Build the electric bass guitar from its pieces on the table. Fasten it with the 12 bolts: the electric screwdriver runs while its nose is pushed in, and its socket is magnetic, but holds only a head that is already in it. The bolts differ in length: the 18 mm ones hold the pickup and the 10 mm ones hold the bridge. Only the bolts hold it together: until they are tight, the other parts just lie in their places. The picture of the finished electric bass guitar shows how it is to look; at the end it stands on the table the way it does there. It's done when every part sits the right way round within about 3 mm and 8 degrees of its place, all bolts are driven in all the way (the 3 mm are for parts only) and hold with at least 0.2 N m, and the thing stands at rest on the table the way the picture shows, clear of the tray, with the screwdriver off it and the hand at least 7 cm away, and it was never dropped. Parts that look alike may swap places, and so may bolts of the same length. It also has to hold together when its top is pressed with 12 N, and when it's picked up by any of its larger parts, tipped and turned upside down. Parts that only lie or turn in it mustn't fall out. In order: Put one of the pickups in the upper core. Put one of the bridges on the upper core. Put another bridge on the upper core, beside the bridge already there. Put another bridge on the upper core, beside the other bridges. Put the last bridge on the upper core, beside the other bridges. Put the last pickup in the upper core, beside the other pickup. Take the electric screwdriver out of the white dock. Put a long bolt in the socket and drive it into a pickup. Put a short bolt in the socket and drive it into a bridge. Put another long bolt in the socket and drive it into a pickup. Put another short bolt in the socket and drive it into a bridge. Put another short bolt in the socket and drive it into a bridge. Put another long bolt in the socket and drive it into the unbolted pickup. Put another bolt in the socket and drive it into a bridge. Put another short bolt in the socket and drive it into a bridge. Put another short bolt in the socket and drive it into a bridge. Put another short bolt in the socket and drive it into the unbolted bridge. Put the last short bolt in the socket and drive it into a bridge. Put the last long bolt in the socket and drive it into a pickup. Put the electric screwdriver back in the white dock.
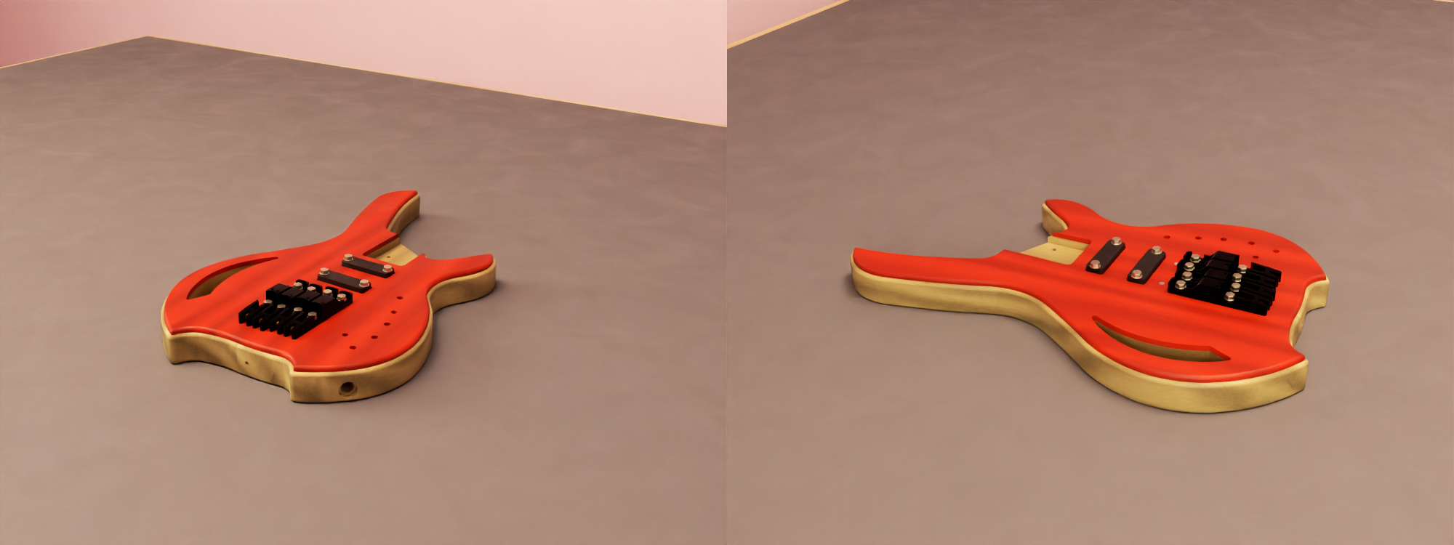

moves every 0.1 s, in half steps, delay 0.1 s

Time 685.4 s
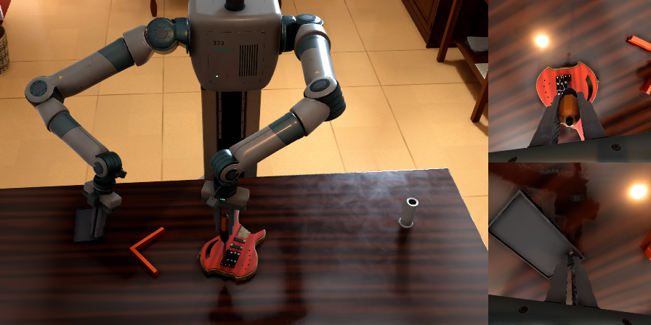C544 R387886561478594474577500437008e345800638 L493847535499600500403499526027e562755580

R502508500500500500500 L501508502
hold
hold
L501506504
R501500502500500500492
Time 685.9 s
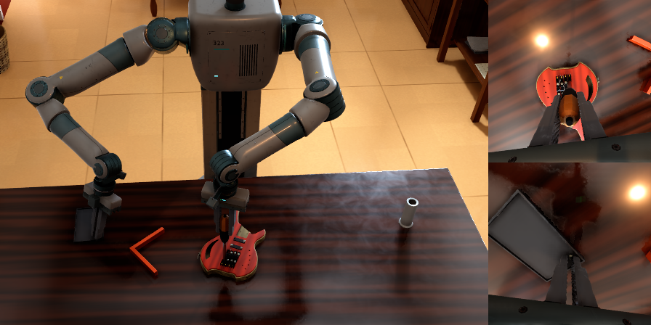C544 R387887560479594474578500437008e345800638 L493847535499600500403499526027e562756580

hold
hold
hold
hold
hold
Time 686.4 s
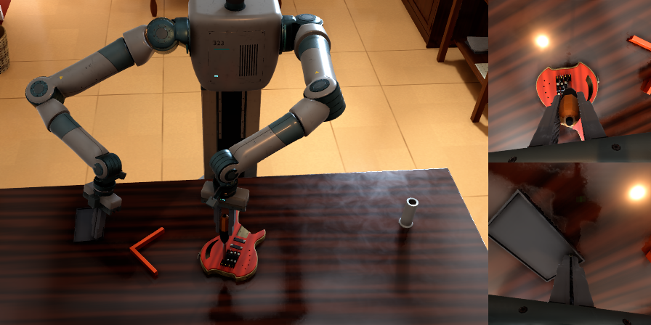C544 R387887560479594474578500437002e345800638 L493847535499600500403500526027e562756580

L501506502
hold
hold
L501506502
hold
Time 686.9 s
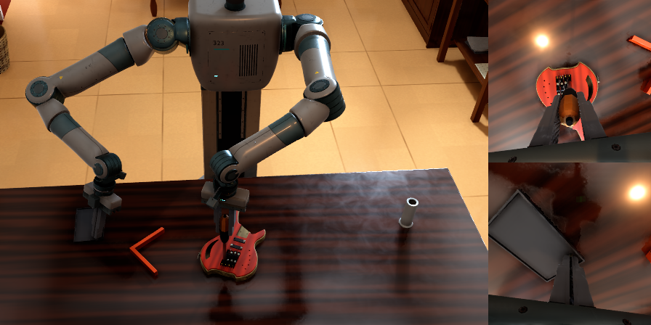C544 R387887560479594474578500437002e345800638 L493848535499600500403499526027e562756580

hold
L501506502
hold
L501508504
hold
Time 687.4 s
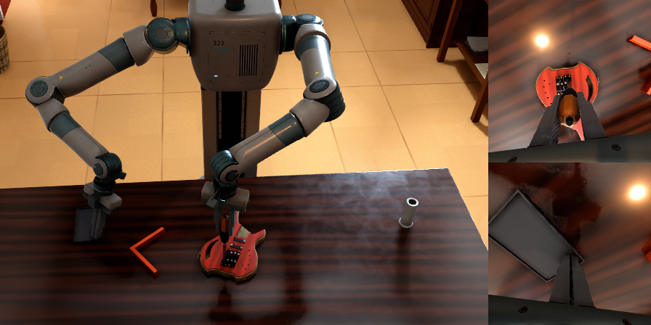C544 R387887560479594474578500437002e345800638 L493848535499600500403499526027e562756580

hold
hold
L501508502
hold
hold
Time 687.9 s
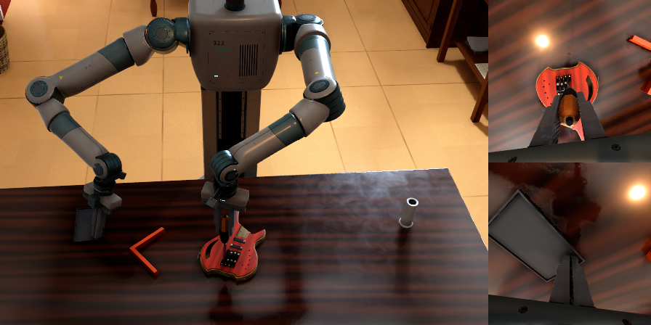C544 R387887560479594474578500437002e345800638 L493848535499600500403499526027e562756580

hold
hold
hold
hold
hold
